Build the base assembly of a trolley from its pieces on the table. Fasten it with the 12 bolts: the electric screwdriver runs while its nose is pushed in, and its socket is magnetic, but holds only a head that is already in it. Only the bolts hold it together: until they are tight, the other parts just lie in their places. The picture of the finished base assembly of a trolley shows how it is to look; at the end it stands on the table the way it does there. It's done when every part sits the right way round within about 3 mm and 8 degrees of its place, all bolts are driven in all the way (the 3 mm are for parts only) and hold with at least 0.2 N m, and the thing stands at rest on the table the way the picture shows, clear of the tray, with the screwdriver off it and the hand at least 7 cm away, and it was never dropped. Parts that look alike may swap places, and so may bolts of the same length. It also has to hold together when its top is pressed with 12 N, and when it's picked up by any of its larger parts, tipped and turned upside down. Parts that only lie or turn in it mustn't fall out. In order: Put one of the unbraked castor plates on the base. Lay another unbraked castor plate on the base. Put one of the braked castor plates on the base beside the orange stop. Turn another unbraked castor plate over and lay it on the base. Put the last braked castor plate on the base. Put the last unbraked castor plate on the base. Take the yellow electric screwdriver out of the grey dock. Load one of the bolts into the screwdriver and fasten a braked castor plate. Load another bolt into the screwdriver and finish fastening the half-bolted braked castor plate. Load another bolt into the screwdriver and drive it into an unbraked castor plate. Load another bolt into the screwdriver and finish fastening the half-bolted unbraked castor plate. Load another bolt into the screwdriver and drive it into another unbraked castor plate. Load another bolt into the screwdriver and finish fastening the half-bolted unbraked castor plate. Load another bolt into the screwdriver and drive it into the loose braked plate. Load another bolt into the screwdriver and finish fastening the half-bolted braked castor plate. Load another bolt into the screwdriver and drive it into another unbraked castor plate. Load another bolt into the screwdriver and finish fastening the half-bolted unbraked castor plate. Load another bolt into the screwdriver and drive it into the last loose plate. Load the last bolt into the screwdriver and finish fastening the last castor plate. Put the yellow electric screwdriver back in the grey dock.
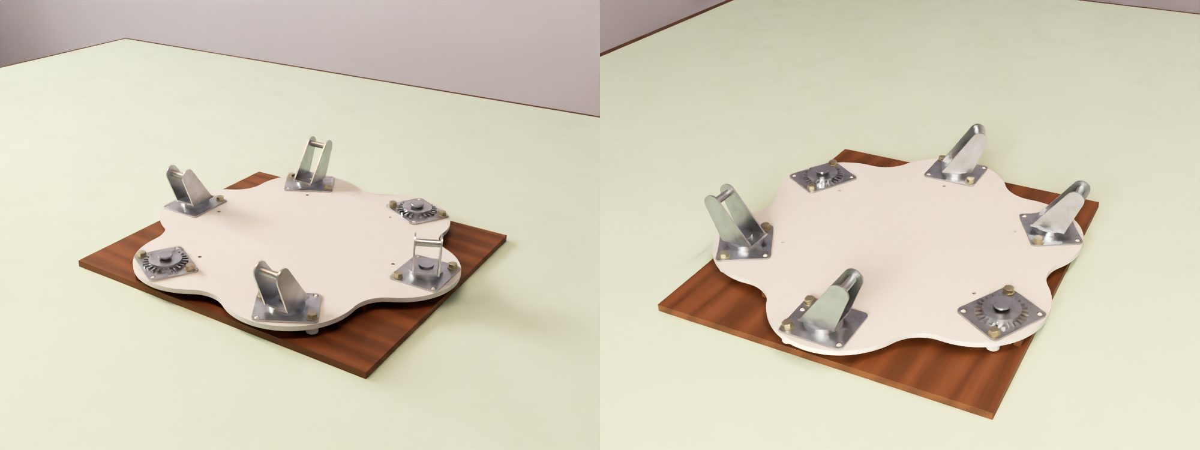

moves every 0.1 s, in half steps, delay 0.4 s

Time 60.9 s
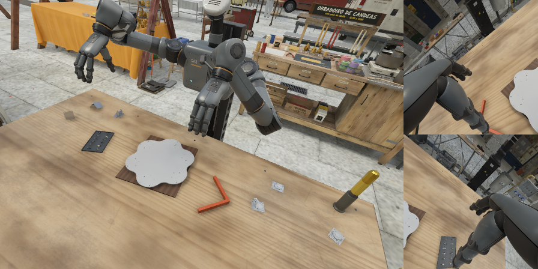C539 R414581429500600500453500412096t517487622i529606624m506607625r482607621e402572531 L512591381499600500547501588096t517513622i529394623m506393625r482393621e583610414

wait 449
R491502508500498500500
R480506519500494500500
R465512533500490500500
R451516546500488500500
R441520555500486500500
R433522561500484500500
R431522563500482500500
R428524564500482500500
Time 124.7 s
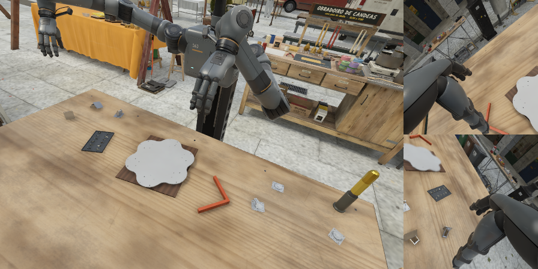C539 R335588501500600499521499402096t517487622i529606623m506607625r482607621e407547556 L512571381499600500547501588096t517513622i529394623m506393625r482393621e583589414

hold
hold
hold
hold
hold
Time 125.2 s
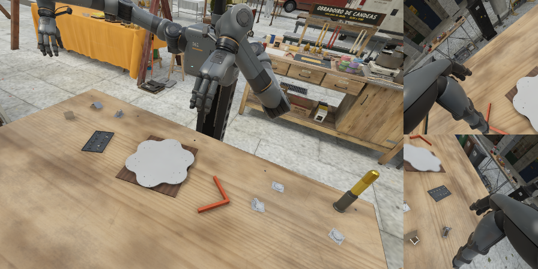C539 R335588501500600499521499402096t517487622i529606623m506607625r482607621e407547556 L512571381499600500547501588096t517513622i529394623m506393625r482393621e583589414

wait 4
Lm500508500r500502501
Lm500530495r502525501
Li500501500m500553475r505554485
Lm500551455r504559459
Lm500530458r502538447
Lm500509476
hold
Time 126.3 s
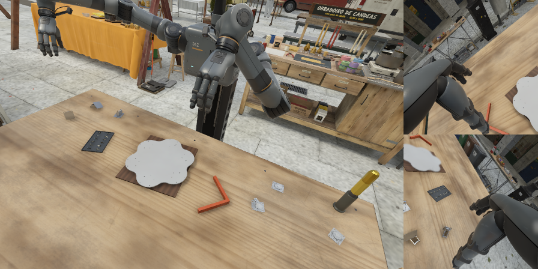C539 R335588501500600499521499402096t517487622i529606623m506607625r482607621e407547556 L512571381499600500547501588092t517513622i529394624m506415622r484410623e583589414

Lm500500498r500500496
hold
hold
hold
hold
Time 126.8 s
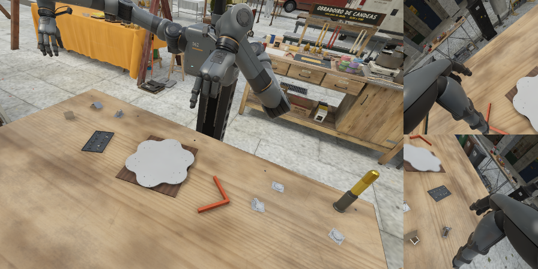C539 R335588501500600499521499402096t517487622i529606623m506607625r482607621e407547556 L512571381499600500547501588071t517513622i529395624m506456575r487460567e583589414

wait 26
Rm500493500r500499500
Rm500467495r502480501
Rm500445474r504449488
Ri500499500m500450458r505438458
Rm500473462r503459448
Rm500491479r500486461
hold
Rm500499494r500500495
hold
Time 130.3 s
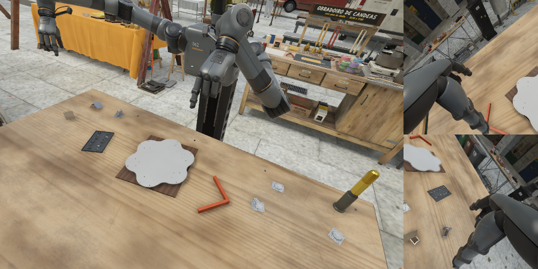C539 R335588501500600499521499402075t517487622i529605624m506552600r486554606e407547556 L512571381499600500547501588071t517513622i529395624m506456575r487460567e583589414

hold
hold
hold
hold
hold
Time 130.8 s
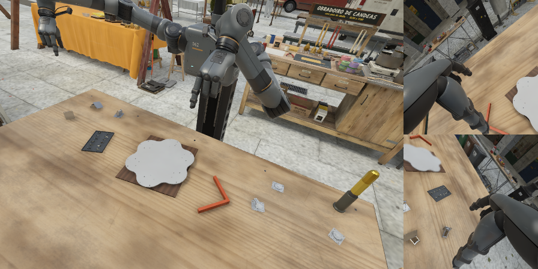C539 R335588501500600499521499402070t517487622i529605624m506544575r487540567e407547556 L512571381499600500547501588071t517513622i529395624m506456575r487460567e583589414

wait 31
Ri500499501 Li500501501
R507506498500494500500t500506502i499489502 L510506501500502500500t500494502i499511502
R518516497500484500500t500511502i498484502 L523518499500504500500t500489502i498517500e540504512
R533526495500470500500t500512501i499487500 L540532498500506500500t500488501e575502521
R546536493499460502500t500512500i499491499 L556542500499508502500t500489499i499510492e596502534
R557546490500452500500t500510500i499490500 L568554502500510500500t500490494i500510486e606504549
R561550491500448500500t500512500i499489500 L575560500500512500500t500488487i499510487
R561554491500444500500t500512500i500495500 L576564498500512500500t500488486i499510492
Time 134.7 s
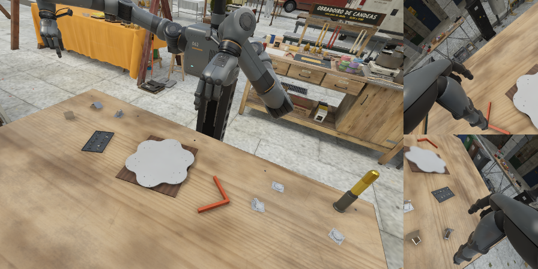C539 R337591500500600499529499404056t517495624i528592626m506544575r487540567e407546557 L515573380499600500549501587056t517505624i528409625m506456575r487460567e587589416

R561552491500444500500t500504500 L576564498500512500500t500490489i499510497
R562554488501444498500t500507500i499490499m500500499r500500499 L576564498500512500500t500490495i499510499
R562554490501444498500t501518497i498477495m500500497r500500497 L575566500500512500500t500491499i500505500
R562554490500444500500t502532492i497466489 L575566500500512500500t500490500i500505500
R562554490502446501500t500496500i501509501m500500501r500500501 L576564498500512500500t500500499i500502499m500500499r500500499
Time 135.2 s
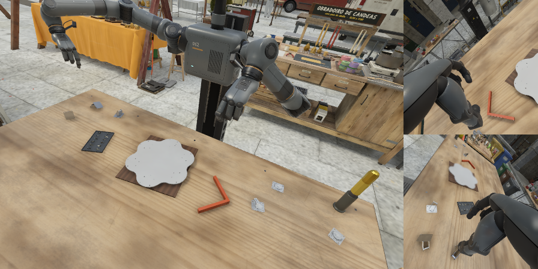C539 R353604498500600499571499429032t517513624i526579625m506544575r487540567e407547558 L535589380498600499557501582028t517486610i526426609m506456575r487460567e612595430

R564554490502444501500m500500503 L578564499500512500500t501495497i500509496m500500497r500500497
R562554488500444500500 L578564499501512498500t502487495i499515492
R562554490500446500500 L578564499501510498500t502482493i499518490m500500497r500500497
R562554490500446500500 L576564498500510500500t501485495i499511495m500500497r500500497
R564558490501444498500 L575564500500512500500t499507503i501488507m500500503r500500503
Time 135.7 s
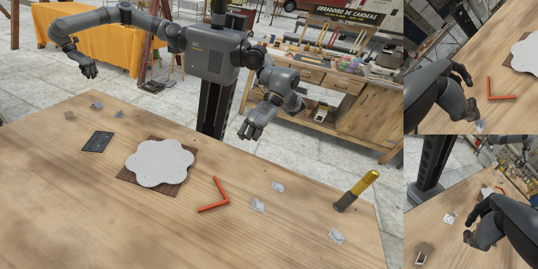C539 R370619495500600500597500476008t518528622i525563622m506543573r487540565e406550557 L556607380497600499567503574013t517475607i526435608m506456575r487460567e623607451

R563562492501444498500 L577564501500512500500i501487507
R561568491500446500500 L578564499498512499500t499509504
R557572490499448502500 L576564498498512499500m500500501
R547578491500460500500e492538472 L575564500500512500500
R529580494500476500500 L575562500500512500500
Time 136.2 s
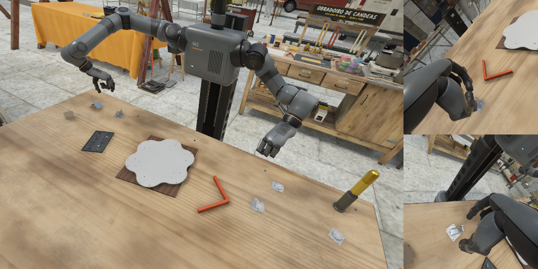C539 R389637492501600500594499535029t517515623i526577625m506544575r487540566e403558553 L579627380497600499575503566002t518467605i525441607m506456574r487460566e627614472

R516570496500488500500 L567556500500510500500
R506554500500496500500 L554548500501510498500
R500538500 L542536500
R498528501 L529522501500504500500
R499518502 L516512501
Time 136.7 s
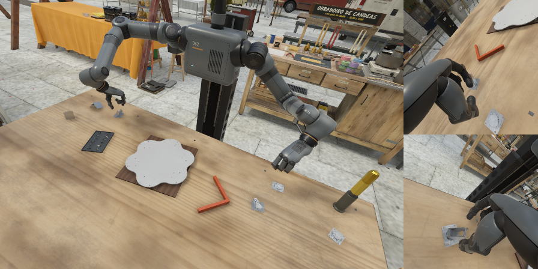C539 R400656490501600500578499562029t517515623i526577625m506544575r487540566e401567547 L598643380496600499582504557008t517471607i525436609m506456575r487460567e628614478

R500506500
hold
hold
L500500500
hold
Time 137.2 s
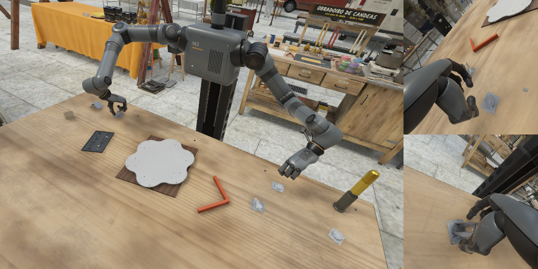C539 R400665490501600500578499563029t517515623i526577625m506544575r487540566e401573545 L607650380496600499585504553008t517471607i525436609m506456575r487460567e628614478

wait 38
Rt500506500i500496500
Rt500511500i499490500
Rt500512500i499489500
Rt500511500i499489500
Rt500509500i499491500
Rt500501499i500497499m500500499
Rt501506498i500494498m500500497r500500498
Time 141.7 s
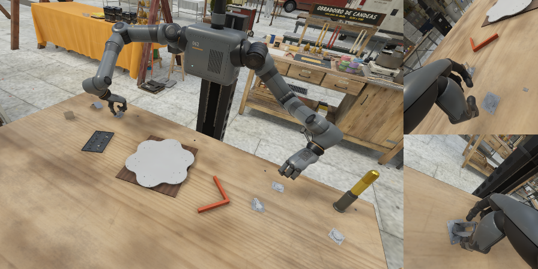C539 R400664490501600500578499563018t517522624i526571625m506544575r487540566e401573545 L607650380496600499584503553008t517471607i525436609m506456575r487460567e628614478

Rt501512496i499489495r500500497
Ri499489496m500500497
Rt502514496i499487495m500500497r500500497
R500496500i499487496m500500497r500500497
R500492500m500500497
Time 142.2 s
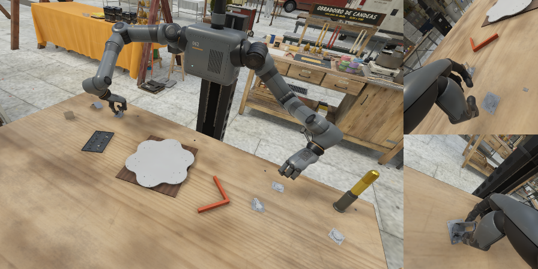C539 R400665490501600500578499563008t517529623i525563624m506544573r487540565e401573545 L607650380496600499584503553008t517471607i525436609m506456575r487460567e628614478

R500488500m500500497r500500497
R500488500m500500497
R500490500m500500497r500501497
Rm500500497
Rr500501498
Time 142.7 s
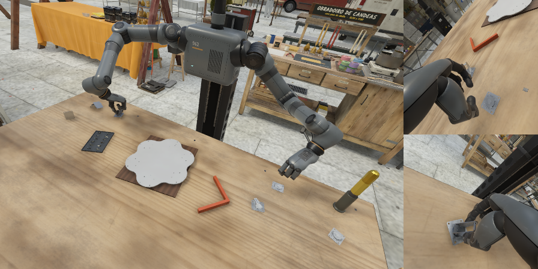C539 R400664490501600500578499563006t516530623i525562624m506544569r487540561e401572545 L607650380496600499584503553008t517471607i525436609m506456575r487460567e628614478

Rm500501498r500501499
Rr500501499
Rt504513497r500501499
hold
hold
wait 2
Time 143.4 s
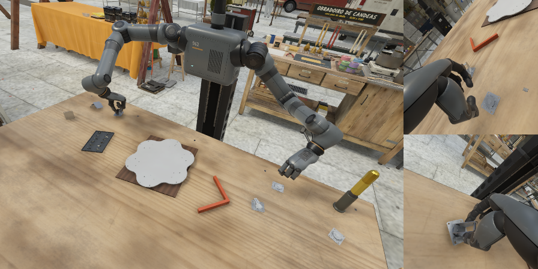C539 R400662490501600500578499563007t516530623i525562624m506545563r486542557e401571545 L607650380496600499584503553008t517471607i525436609m506456575r487460567e628614478

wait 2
R501494498 L503500497500498500500
R502476494500504500500 L513502483500488500500
R507462483500514500500 L526502468500476500500
R517464465500532500500 L537502455500466500500
R522474448502548501500 L547502441498456499500
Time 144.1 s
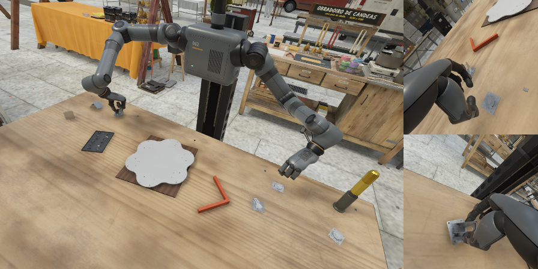C539 R400662490501600500578499563007t517530623i525562624m506545563r486543556e401571545 L607650380496600499584503554008t517471607i525436609m506456575r487460567e628614478

R523486438502556501500 L554504433499450498500
R526494435500558500500 L556504427501446498500
R528496435498558499500 L558504426500444500500
R526498437500558500500e499498491 L560504426498444499500
R527498437500560500500 L560504426499444498500
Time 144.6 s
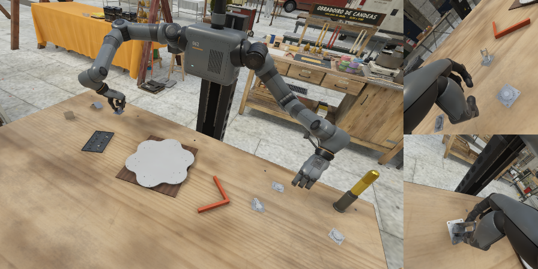C539 R404654479500600501594500533007t517530623i525562624m506545563r486543556e401570544 L618651366497600498561503579008t517471607i525436609m506456575r487460567e626615472

R528498435500560500500 L558506426499444498500
R527500437498558499500 L558506428499444498500
R527500437498558499500 L555504431497448497500
R527498437500560500500 L547502441497454497500
R527498437500560500500 L537502453499462498500
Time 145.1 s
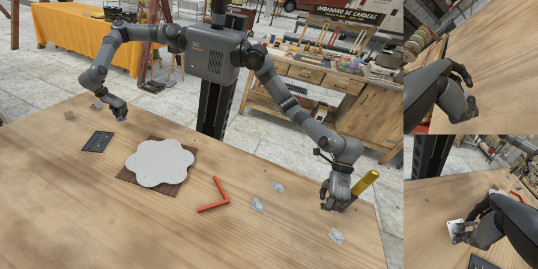C539 R411653463500600502599500483007t517530623i525562624m506545563r486543556e401570542 L633652348497600498517502598008t517471607i525436609m506456575r487460567e623614460

R526498437498558499500 L525502466499474498500
R526500435498558501500e499498483 L517502480499484498500
R529502438500558500500 L509500492
R530500436498558499500
R530500436498558501500t503513496 L500500500
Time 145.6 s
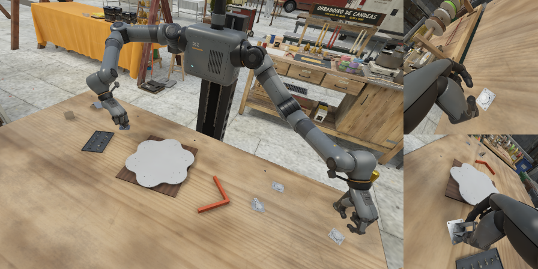C539 R419653446502600502574500433007t517530623i525562624m506545563r486543556e401571540 L646653332499600497475503597008t517471607i525436609m506456575r487460567e615609443

R530498436498558501500
R529500438498558499500
R530500436498558499500
R528500435498560501500
R526500435498560501500
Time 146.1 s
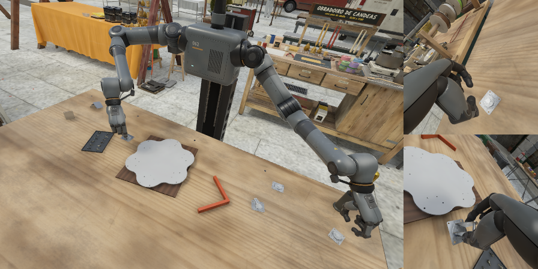C539 R426653428503600502527501404007t517530623i525562624m506545563r486543556e401575534 L647653330500600496471504596008t517471607i525436609m506456575r487460567e613607440

R526502437499558502500
R526506441499554502500
R523512451499546502500e538536436
R515518465499534502500
R508522481499518502500
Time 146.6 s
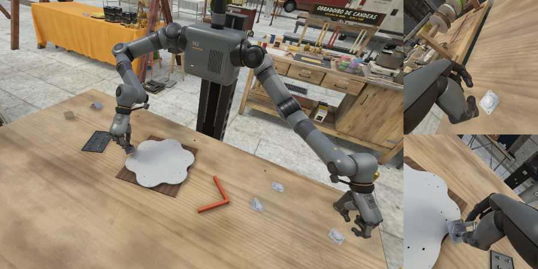C539 R434653408504600499466501406007t517530623i525562624m506545563r486543556e409595517 L647653330500600496471504596008t517471607i525436609m506456575r487460567e613607440

R504522495
hold
hold
hold
hold
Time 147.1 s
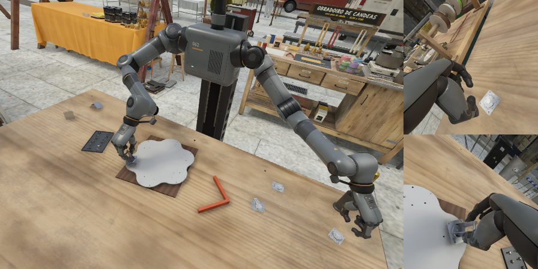C539 R438658400504600498443501418007t517530623i525562624m506545563r486543556e416601506 L647653330500600496471504596008t517471607i525436609m506456575r487460567e614608440

L500500500
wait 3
R500500500
R498504499498498499500
R498506501497496497500
R498506501
R500504500
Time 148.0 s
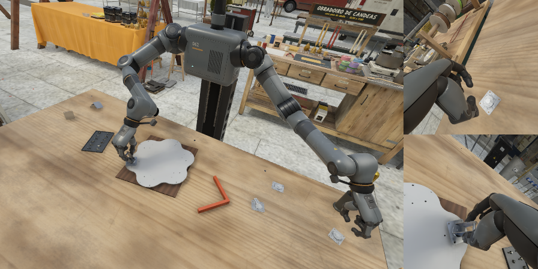C539 R438659400503600498443500418007t517530623i525562624m506545563r486543556e416602506 L647653330500600496471504596008t517471607i525436609m506456575r487460567e613608440

R502504501
R500506500
hold
Rt504513496
hold
